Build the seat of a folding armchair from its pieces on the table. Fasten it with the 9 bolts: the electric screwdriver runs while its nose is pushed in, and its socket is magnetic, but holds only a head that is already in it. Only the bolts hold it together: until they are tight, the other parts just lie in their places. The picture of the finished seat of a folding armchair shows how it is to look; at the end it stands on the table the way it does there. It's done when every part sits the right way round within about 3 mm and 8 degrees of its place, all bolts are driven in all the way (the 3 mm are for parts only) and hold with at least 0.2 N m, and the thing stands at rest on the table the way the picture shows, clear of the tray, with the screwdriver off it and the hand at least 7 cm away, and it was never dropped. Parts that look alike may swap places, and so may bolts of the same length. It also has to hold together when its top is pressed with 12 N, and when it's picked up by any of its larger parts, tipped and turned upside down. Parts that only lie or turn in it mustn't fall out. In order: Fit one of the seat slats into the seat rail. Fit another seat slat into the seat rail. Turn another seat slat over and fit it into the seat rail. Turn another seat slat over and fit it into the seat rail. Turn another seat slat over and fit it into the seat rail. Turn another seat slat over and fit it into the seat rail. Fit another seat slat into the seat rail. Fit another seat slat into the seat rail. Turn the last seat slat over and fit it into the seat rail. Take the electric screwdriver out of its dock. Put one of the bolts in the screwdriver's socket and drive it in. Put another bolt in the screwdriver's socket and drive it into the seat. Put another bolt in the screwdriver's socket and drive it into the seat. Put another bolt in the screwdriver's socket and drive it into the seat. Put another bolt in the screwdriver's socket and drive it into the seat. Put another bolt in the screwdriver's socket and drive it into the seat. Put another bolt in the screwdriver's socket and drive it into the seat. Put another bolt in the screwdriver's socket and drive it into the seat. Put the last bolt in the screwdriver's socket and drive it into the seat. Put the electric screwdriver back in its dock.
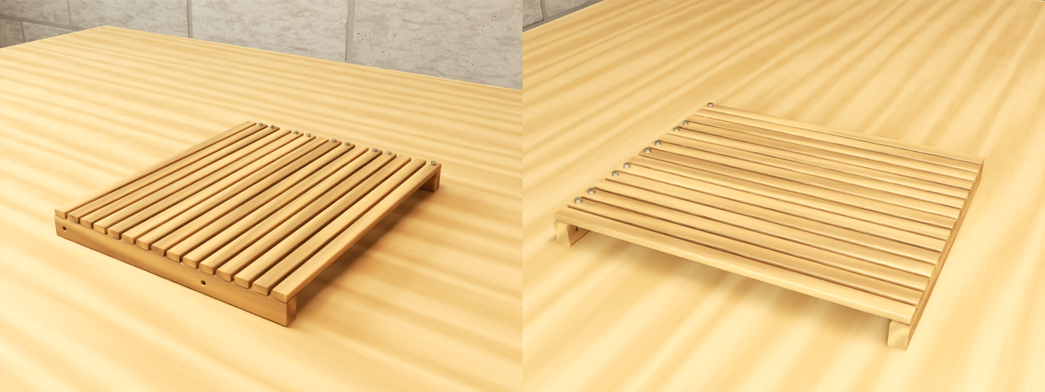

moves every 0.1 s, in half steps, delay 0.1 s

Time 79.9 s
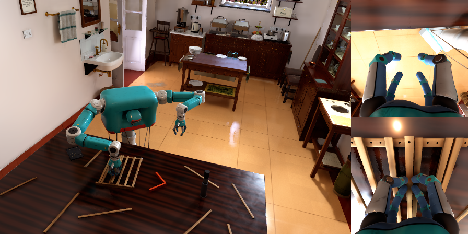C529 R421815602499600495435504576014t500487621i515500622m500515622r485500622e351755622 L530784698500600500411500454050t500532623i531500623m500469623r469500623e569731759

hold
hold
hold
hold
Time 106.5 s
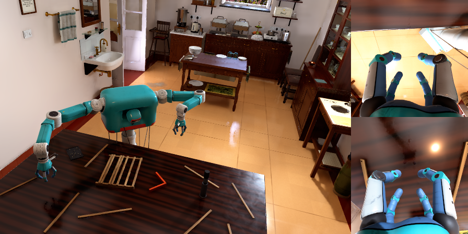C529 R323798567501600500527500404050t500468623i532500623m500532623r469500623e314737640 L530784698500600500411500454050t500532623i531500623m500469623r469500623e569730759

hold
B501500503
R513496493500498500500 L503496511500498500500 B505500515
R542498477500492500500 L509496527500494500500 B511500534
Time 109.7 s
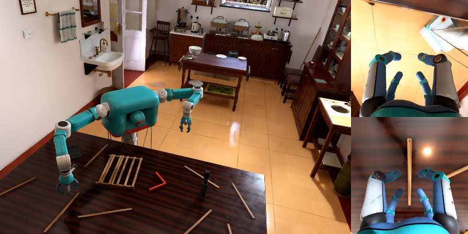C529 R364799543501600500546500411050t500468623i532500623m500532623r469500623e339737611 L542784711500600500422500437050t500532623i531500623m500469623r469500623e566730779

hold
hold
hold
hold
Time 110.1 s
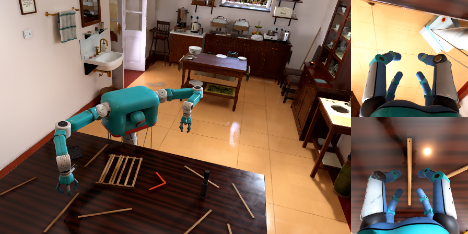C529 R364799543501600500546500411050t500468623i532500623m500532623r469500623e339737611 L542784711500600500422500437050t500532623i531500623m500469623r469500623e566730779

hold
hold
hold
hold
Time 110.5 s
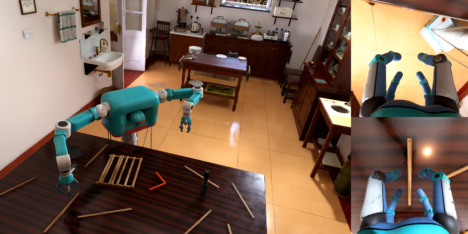C529 R364799543501600500546500411050t500468623i532500623m500532623r469500623e339737611 L542784711500600500422500437050t500532623i531500623m500469623r469500623e566730779

hold
hold
hold
hold
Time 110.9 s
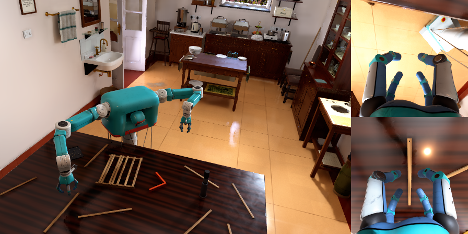C529 R364799543501600500546500411050t500468623i532500623m500532623r469500623e339737611 L542784711500600500422500437050t500532623i531500623m500469623r469500623e566730779

hold
hold
hold
hold
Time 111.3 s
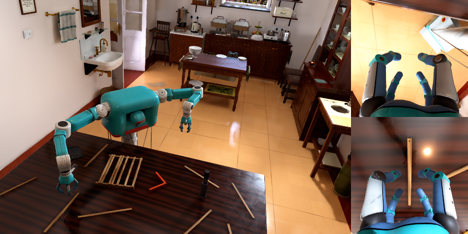C529 R364799543501600500546500411050t500468623i532500623m500532623r469500623e339737611 L542784711500600500422500437050t500532623i531500623m500469623r469500623e566730779

hold
hold
hold
hold
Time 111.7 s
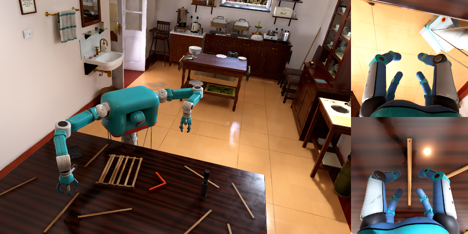C529 R364799543501600500546500411050t500468623i532500623m500532623r469500623e339737611 L542784711500600500422500437050t500532623i531500623m500469623r469500623e566730779

hold
hold
hold
hold
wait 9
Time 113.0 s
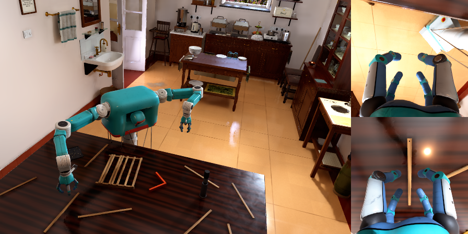C529 R364799543501600500546500411050t500468623i532500623m500532623r469500623e339737611 L542784711500600500422500437050t500532623i531500623m500469623r469500623e566730779

hold
hold
hold
hold
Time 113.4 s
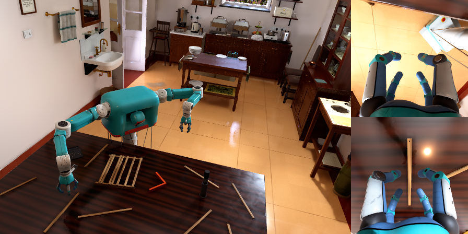C529 R364799543501600500546500411050t500468623i532500623m500532623r469500623e339737611 L542784711500600500422500437050t500532623i531500623m500469623r469500623e566730779

hold
hold
hold
hold
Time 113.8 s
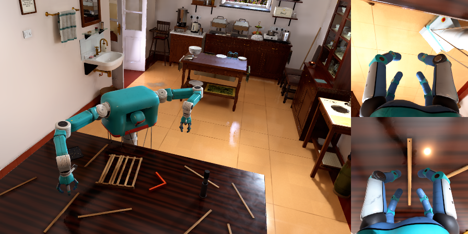C529 R364799543501600500546500411050t500468623i532500623m500532623r469500623e339737611 L542784711500600500422500437050t500532623i531500623m500469623r469500623e566730779

hold
hold
hold
hold
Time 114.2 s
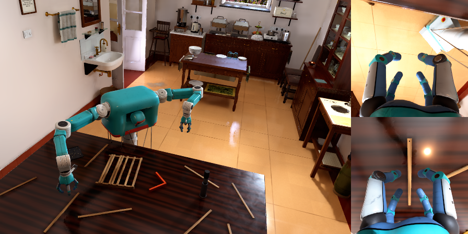C529 R364799543501600500546500411050t500468623i532500623m500532623r469500623e339737611 L542784711500600500422500437050t500532623i531500623m500469623r469500623e566730779

hold
hold
hold
hold
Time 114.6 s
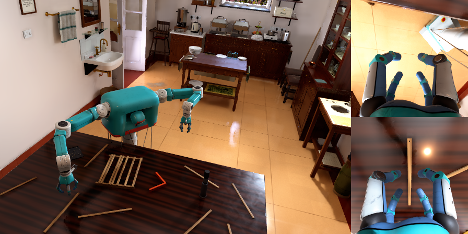C529 R364799543501600500546500411050t500468623i532500623m500532623r469500623e339737611 L542784711500600500422500437050t500532623i531500623m500469623r469500623e566730779

hold
hold
hold
hold
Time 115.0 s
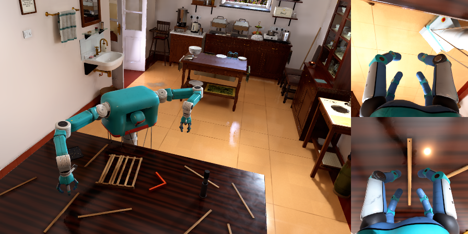C529 R364799543501600500546500411050t500468623i532500623m500532623r469500623e339737611 L542784711500600500422500437050t500532623i531500623m500469623r469500623e566730779

hold
hold
hold
hold
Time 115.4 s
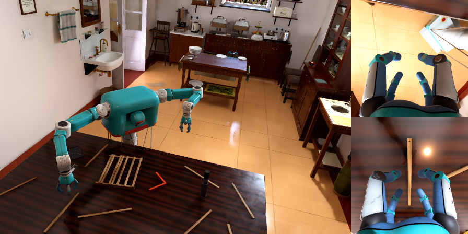C529 R364799543501600500546500411050t500468623i532500623m500532623r469500623e339737611 L542784711500600500422500437050t500532623i531500623m500469623r469500623e566730779

hold
hold
hold
hold
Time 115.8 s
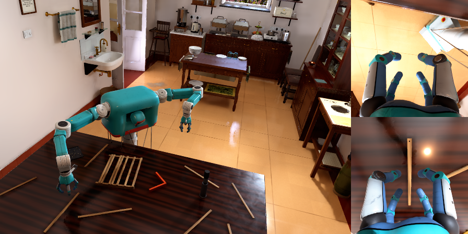C529 R364799543501600500546500411050t500468623i532500623m500532623r469500623e339737611 L542784711500600500422500437050t500532623i531500623m500469623r469500623e566730779

hold
hold
R500508503
R500526503
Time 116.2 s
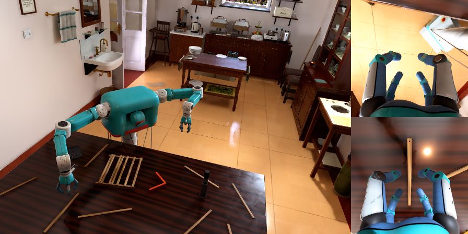C529 R364799543501600500546500411050t500468623i532500623m500532623r469500623e339737611 L542784711500600500422500437050t500532623i531500623m500469623r469500623e566730779

R498548504
R498564504
R500564503
R500556503499498499500
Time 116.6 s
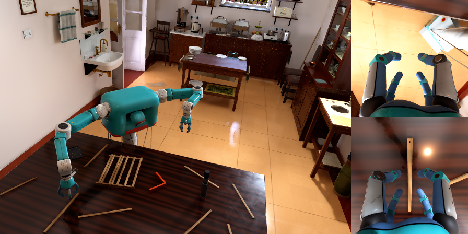C529 R364809543501600500546500411050t500468623i532500623m500532623r469500623e340742611 L542784711500600500422500437050t500532623i531500623m500469623r469500623e566730779

R499544501
R499532501
R500524500
R503520500
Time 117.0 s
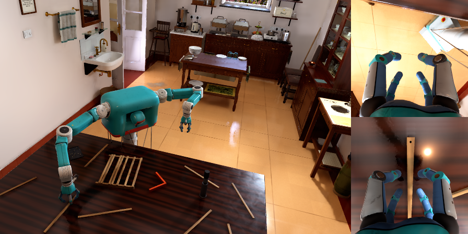C529 R364819543501600500547499411050t500468623i532500623m500532623r469500623e341747611 L542784711500600500422500437050t500532623i531500623m500469623r469500623e566730779

R500512500
R499504501
hold
R501496501
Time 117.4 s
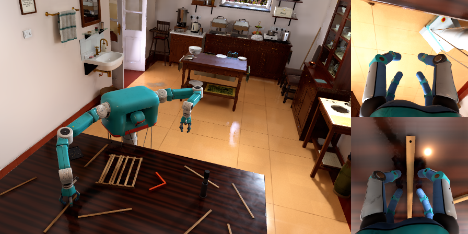C529 R364823543501600499547499412050t500468623i532500623m500532623r469500623e342749610 L542784711500600500422500437050t500532623i531500623m500469623r469500623e566730779

hold
hold
hold
hold
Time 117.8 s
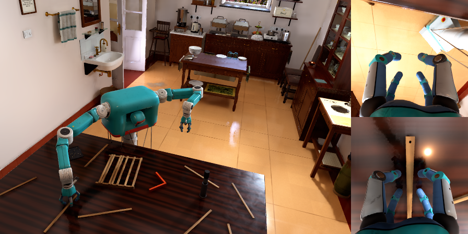C529 R365823543501600499547499412050t500468623i532500623m500532623r469500623e342749610 L542784711500600500422500437050t500532623i531500623m500469623r469500623e566730779

R499498501
hold
R499500501
R500500500t500506500i493500500m500493500r506500500
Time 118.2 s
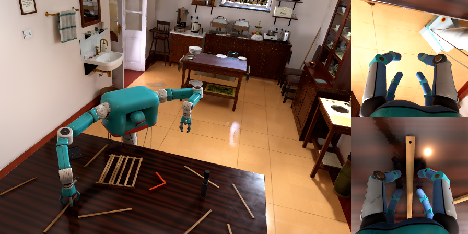C529 R365823543501600499547499412050t500468623i532500623m500532623r469500623e342749610 L542784711500600500422500437050t500532623i531500623m500469623r469500623e566730779

Rt500512500i488500500m500488500r512500500
Rt500512500i488500500m500488500r512500500
Rt500512500i487500500m500487500r512500500
Rt500503499i494500498m500494498r505500498
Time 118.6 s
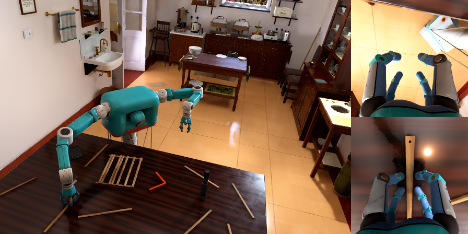C529 R365823543501600499547499412031t500478623i523500624m500522623r477500623e342750610 L542784711500600500422500437050t500532623i531500623m500469623r469500623e566730779

Rt500509496i485500493m500485493r514500494
Rt500515492i477500487m500478487r522500488
R499498501t500518490i477500486m500477486r523500486
Rt500514492r523500485
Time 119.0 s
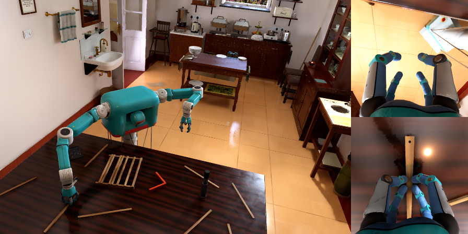C529 R365823543501600499547499412015t500486621i515500622m500515622r484500622e342750610 L542784711500600500422500437050t500532623i531500623m500469623r469500623e566730779

Ri477500485m500477485
hold
R499500501
Rr523500486
